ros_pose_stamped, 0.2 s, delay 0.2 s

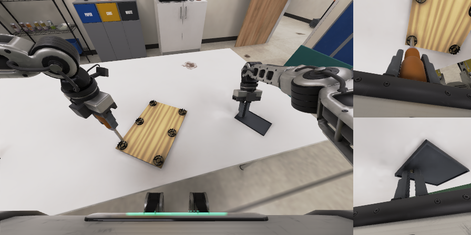R 492 -332 20, -50 -1 -87, 3 -100 0, 11. L 343 225 160, -1 0 -100, -39 -92 1, 37. Base. Head 0 52. Camera 116 0 476, 61 0 -79, 0 -100 0
right_pose: {position: {x: 0.4925, y: -0.3323, z: 0.0196}, orientation: {x: 0.966, y: 0.013, z: -0.257, w: 0.004}}
right_gripper: {position: 0.0114}
left_pose: {position: {x: 0.3425, y: 0.2251, z: 0.1602}, orientation: {x: 0.980, y: -0.201, z: -0.005, w: 0.002}}
left_gripper: {position: 0.0366}
base: {forward: 0.0000, left: 0.0000, turn_left: 0.000}
head: {pan: -0.002, tilt: 0.908}

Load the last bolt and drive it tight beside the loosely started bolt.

right_pose: {position: {x: 0.4878, y: -0.3345, z: 0.0287}, orientation: {x: 0.982, y: 0.068, z: -0.177, w: -0.004}}
right_gripper: {position: 0.0104}
left_pose: {position: {x: 0.3421, y: 0.2253, z: 0.2016}, orientation: {x: 0.980, y: -0.201, z: -0.003, w: 0.002}}
left_gripper: {position: 0.0268}
head: {pan: 0.000, tilt: 0.906}
